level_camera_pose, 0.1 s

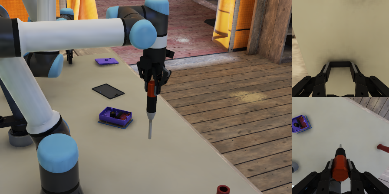R 46 559 1179, 0 100 1, 76 0 -66, 32. L -419 849 2134, 0 100 0, 32 0 -95, 49. Camera 876, 2 45 89, 100 -4 0
R512640545500600501576500434032 L395712784500600500532500405049

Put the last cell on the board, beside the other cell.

R512639545500600501576500434023 L395710783500600500531500405043
